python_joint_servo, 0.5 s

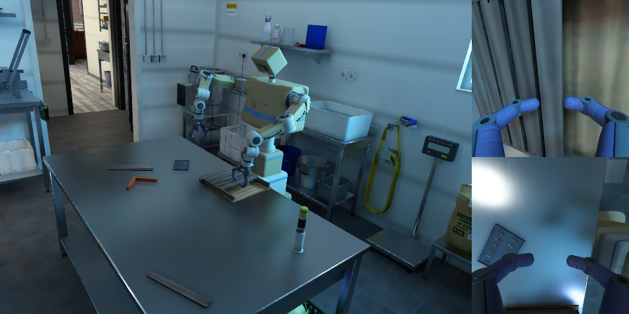R joints 105 19 -118 86 -67 14 -20, 442 -202 132, 1 1 -100, -100 4 -1, 44, tips 0 -30 130, 0 30 130. L joints 79 31 -102 53 -60 21 28, 484 281 31, 1 -35 -94, -5 93 -35, 32, tips 0 26 129, 0 -23 130. Torso joints 498. Base. Camera 1642 1632 894, -60 -71 -37, -78 62 7
right.servo_j([1.826, 0.325, -2.054, 1.499, -1.167, 0.240, -0.355])
right.gripper.move(0.044)
right.move_thumb(0.000, -0.030, 0.130)
right.move_index(0.000, 0.030, 0.130)
left.servo_j([1.383, 0.549, -1.775, 0.922, -1.046, 0.365, 0.487])
left.gripper.move(0.032)
left.move_thumb(0.000, 0.026, 0.129)
left.move_index(0.000, -0.023, 0.130)
torso.move(0.498)
base.move(0.000, 0.000, 0.000)

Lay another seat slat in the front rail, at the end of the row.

right.servo_j([1.826, 0.327, -2.053, 1.503, -1.167, 0.237, -0.353])
right.move_thumb(0.000, -0.031, 0.130)
left.servo_j([1.388, 0.559, -1.768, 0.943, -1.055, 0.357, 0.494])
left.gripper.move(0.042)
left.move_thumb(0.000, 0.031, 0.129)
left.move_index(0.000, -0.030, 0.130)
